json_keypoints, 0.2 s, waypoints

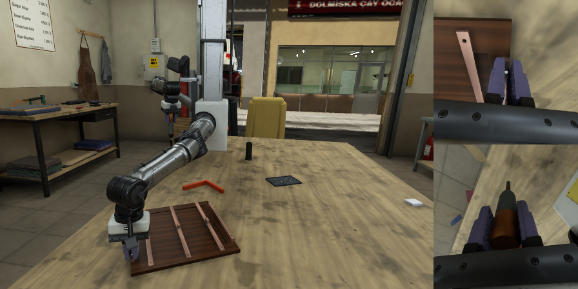R 221 140 1021, 10 -18 -98, -85 -53 1, 30. L 157 912 792, 0 0 -100, 98 22 0, 8. Base. Camera -82 1468 1235, 4 -97 -25, -100 -4 2
{"right": {"points": [208.5, 161.4, 1138.8, 242.1, 153.5, 1021.1, 199.5, 127.0, 1021.4]}, "left": {"points": [156.7, 912.3, 912.0, 170.4, 915.1, 792.0, 143.3, 909.1, 792.0]}, "base": [0.0, 0.0, 0.000]}

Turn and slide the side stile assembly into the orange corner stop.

{"right": {"points": [208.5, 161.5, 1139.6, 229.4, 145.7, 1022.1, 212.2, 135.1, 1022.2]}, "left": {"points": [156.7, 912.5, 912.3, 169.0, 915.0, 792.3, 144.8, 909.6, 792.3]}, "base": [0.0, 0.1, 0.000]}
